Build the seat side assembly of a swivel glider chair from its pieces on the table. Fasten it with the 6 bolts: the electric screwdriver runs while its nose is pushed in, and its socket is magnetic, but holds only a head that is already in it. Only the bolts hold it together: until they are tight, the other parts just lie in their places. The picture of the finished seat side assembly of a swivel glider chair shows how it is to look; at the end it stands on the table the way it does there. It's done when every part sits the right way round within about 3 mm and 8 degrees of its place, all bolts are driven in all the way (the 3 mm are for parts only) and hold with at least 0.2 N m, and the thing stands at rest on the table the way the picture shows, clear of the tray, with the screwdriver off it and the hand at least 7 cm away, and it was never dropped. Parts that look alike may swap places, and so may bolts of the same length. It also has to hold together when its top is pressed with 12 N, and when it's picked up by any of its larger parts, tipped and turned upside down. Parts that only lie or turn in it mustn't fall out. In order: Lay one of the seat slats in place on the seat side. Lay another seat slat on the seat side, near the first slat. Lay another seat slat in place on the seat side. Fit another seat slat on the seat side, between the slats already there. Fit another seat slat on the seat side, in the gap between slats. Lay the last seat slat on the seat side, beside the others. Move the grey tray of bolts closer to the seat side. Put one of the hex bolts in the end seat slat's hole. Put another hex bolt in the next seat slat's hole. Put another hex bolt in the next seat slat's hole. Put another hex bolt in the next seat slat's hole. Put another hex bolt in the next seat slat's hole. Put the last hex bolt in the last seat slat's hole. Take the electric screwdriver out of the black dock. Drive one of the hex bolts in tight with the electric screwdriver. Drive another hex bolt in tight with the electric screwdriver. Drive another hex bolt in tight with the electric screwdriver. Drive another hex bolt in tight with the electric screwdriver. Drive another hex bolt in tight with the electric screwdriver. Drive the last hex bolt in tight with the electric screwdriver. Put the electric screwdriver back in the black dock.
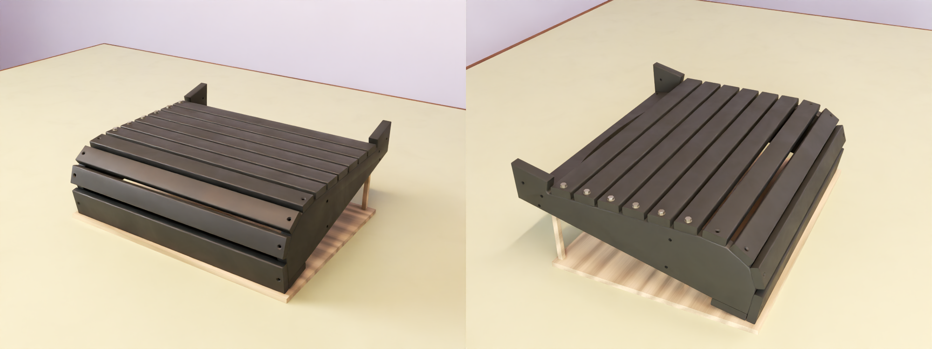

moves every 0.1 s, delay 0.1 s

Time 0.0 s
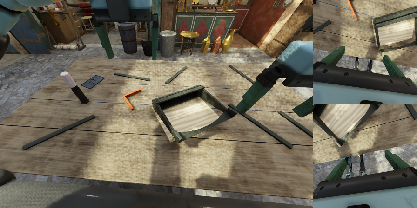C549 R564546284500600500600500493110e629526262 L486533321500600501600500493110e421512296 E504549

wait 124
R500501500 L500501500
Re502497498
R500501500e503493496 L500501500
hold
R500502500e503493495 Le497496500
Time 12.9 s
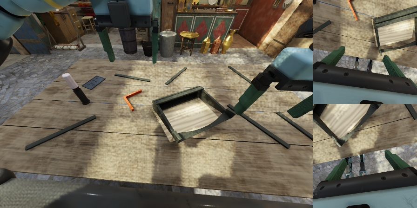C549 R564550286500600500600500493110e629529263 L486537322500600501600500493110e420514297 E504549

R500500500 L500501500
R500497500e502491496 L500497500e498492498
hold
R500499500
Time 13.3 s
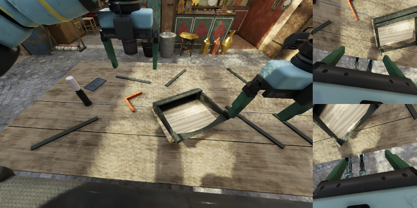C549 R564554287500600500600500493110e630530262 L486542324500600500600500493110e419517298 E504549

hold
hold
hold
hold
hold
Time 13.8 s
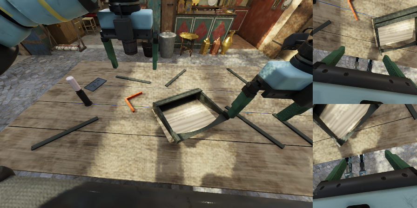C549 R564554287500600500600500493110e630530262 L486542324500600501600500493110e419516298 E504549

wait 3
R502501501500500500460 L498501500500500500460
R506502502500500500460e505498493 L493502499500500500460e492498498
R515504503500500500460e510496485 L484505498500500500460e482494493
R524507505500500500460e515495476 L474508498500500500460e471491488
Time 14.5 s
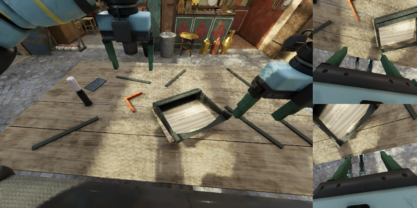C549 R566556288500600500600500493079e631531261 L484543324500600501600500493089e418517298 E504549

R532510507e517501472 L464512497500500500464e463491483
R537510510 L459511496e459493479
R540513510 L456515496
R541512511 L456513497
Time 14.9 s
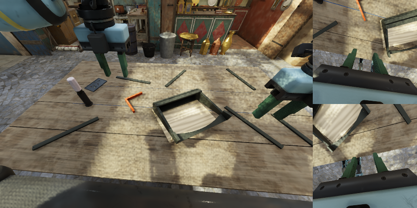C549 R580560291500600500600500493047e638531251 L468548322500600501600500493046e403514291 E504549

R541512511e511506475 L456513497e464512481
R541512510 L455514496
R540511510 L454514496
R540511510 L454516496
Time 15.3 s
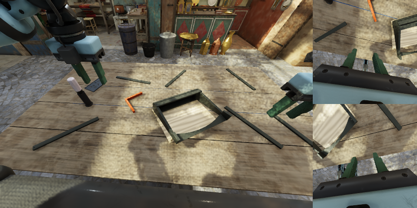C549 R598566296500600500600500493047e643536240 L449555321501600501600499493046e387520283 E504549

R539511510 L455514496
R535511509 L455514496
R528508507 L456514496e476511472
R518505504e501501495 L456515496
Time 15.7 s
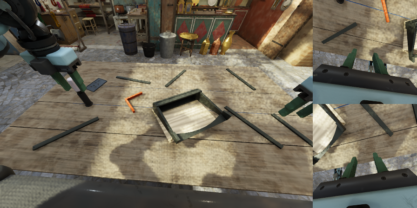C549 R614570300500600499600500493047e645538234 L430561319501600501600500493046e374527272 E504549

R510503502 L456514495
L455513496
L457515496
L461513497
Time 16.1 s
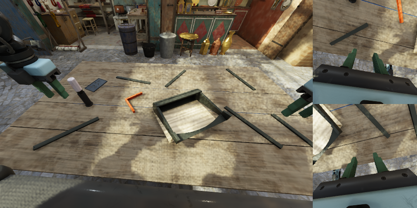C549 R618572301500600500600500493047e645539233 L411568317500600501600500493046e365532260 E504549

R500499500 L469510498
L480507498
L490503499
L496501500
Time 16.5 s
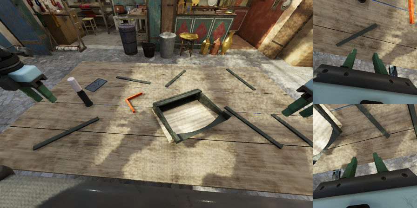C549 R618572301500600500600500493047e646539233 L399572316500600501600500493046e361535252 E504549

hold
hold
hold
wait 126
B505500495
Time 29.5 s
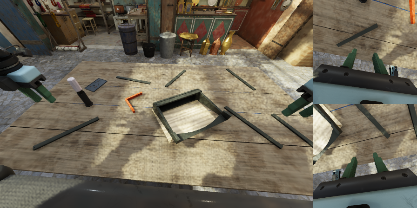C549 R618572301500600500600500493047e645539233 L399572316500600501600500493046e361535251 E504549

B515499482
B529498466
B542497451
B552496439
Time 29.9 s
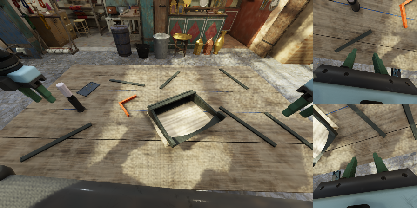C549 R618572301500600500600500493047e645539234 L399572316500600501600500493046e360536247 E504549

B557496432
B559495429
B558495431
B554495436
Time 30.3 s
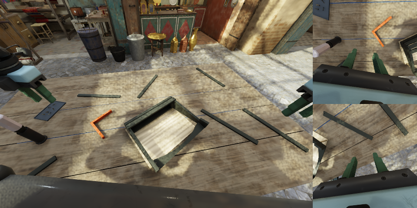C549 R618572301500600500600500493047e645539233 L399572316500600501600500493046e360535244 E504549

B547496445
B536497457
B522499472
B509500488
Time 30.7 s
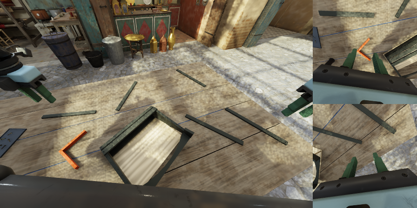C549 R618572301500600499600500493047e645539232 L399572316500600500600500493046e360535247 E504549

hold
hold
hold
hold
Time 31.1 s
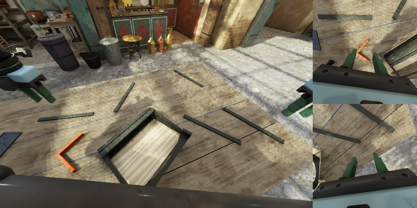C549 R618572301500600500600500493047e646539233 L399572316500600501600500493046e361536252 E504549

hold
hold
hold
hold
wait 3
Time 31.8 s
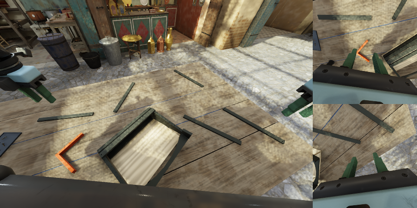C549 R618572301500600500600500493047e645539233 L399572316500600501600500493046e361535251 E504549

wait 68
R498501501500502500500
R494504502500505500500
R488510506500510500500
R480516510500518500500
R473521514500525500500
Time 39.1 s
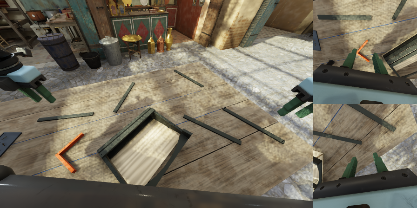C549 R615574302500600500599500485047e645540234 L399572316500600501600500493046e361535251 E504549

R467525517500530500500
R464527518500532500500
R463527517500532500500
R464527517501533500500e487507527
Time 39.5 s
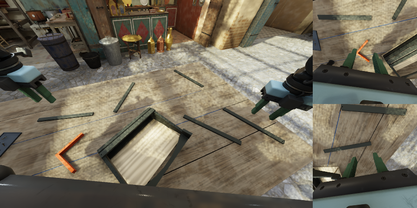C549 R602584309500600499584499446047e642543245 L399572316500600501600500493046e361535251 E504549

R465527517501533500500
R465527517500533501500
R464528517500533501500
R464527517501533500500
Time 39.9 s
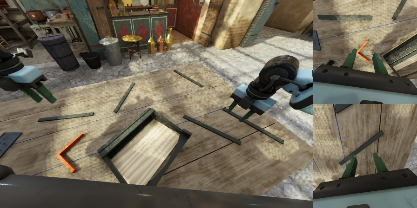C549 R586596316500600499549499413047e635547257 L399572316500600501600500493046e361536251 E504549

R464527518501533500500
R464527518500533500500e475512528
R463528517500533500500
R464527517501532500500
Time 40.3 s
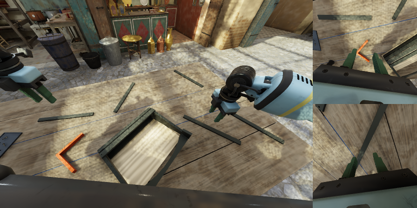C549 R571608324500600499503499400047e625553269 L399572316500600501600500493046e361536251 E504549

R466527517501531500500
R471526515500528500500
R477525511500521500500
R484521508501514500500
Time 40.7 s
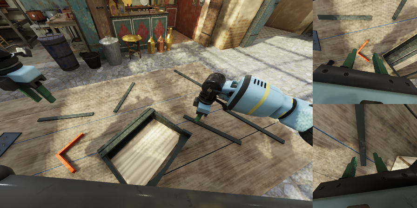C549 R556619330500600499458499409047e613559279 L399572316500600501600500493046e361535251 E504549

R492515504501507500500
R498508502
R500504500
hold
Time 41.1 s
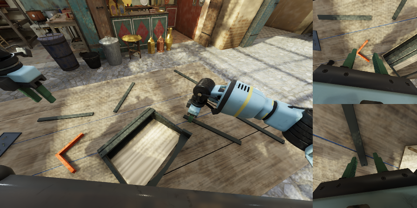C549 R552626333501600500447500415047e608563281 L399572316500600501600500493046e361535251 E504549

hold
hold
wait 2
R500500500500501500500
hold
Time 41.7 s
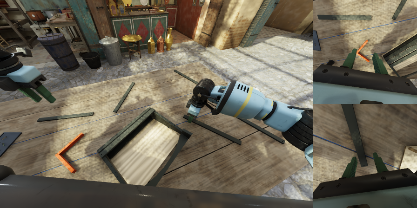C549 R552626333501600500447500415047e608563281 L399572316500600501600500493046e361535251 E504549

hold
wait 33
R502501500
R503503501
R504504501
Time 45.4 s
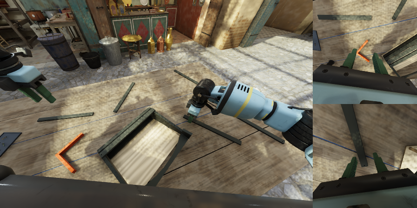C549 R552627333501600500446500416047e608563281 L399572316500600501600500493046e361535251 E504549

R504504501
R505504501
R505504501
R504503501
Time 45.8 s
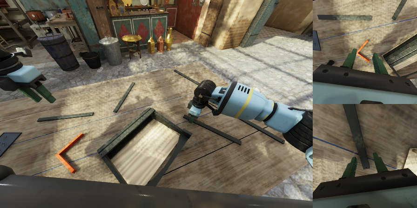C549 R554629333501600500446500416047e609564280 L399572316500600501600500493046e361535251 E504549

R504503501
R503504501
R502506500
R501506500
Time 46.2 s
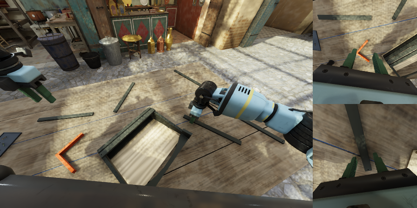C549 R556630334501600500446500416047e609565279 L399572316500600501600500493046e361535251 E504549

R500505500
R500504500
R500504500
R500503500
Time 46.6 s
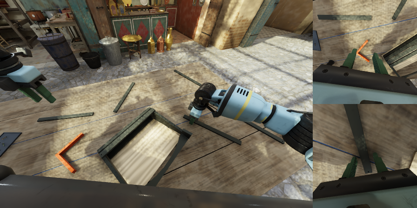C549 R556632333501600500446500416047e609566279 L399572316500600501600500493046e361535251 E504549

R499503500
R500503500
R500504500
R500500500
hold
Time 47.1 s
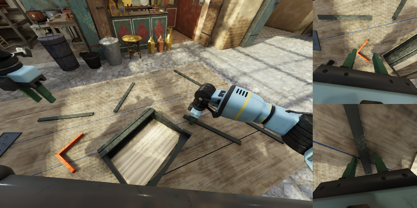C549 R556633334500600500446500416047e609566279 L399572316500600501600500493046e361535251 E504549

hold
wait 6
R500499500
R500498500500500500460
R500498500500500500460
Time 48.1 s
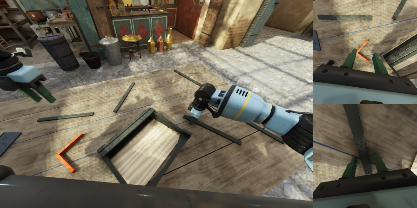C549 R556633333501600500446500416047e609566279 L399572316500600501600500493046e361535251 E504549

R500500500500500500461
hold
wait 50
R500500500
R500497500
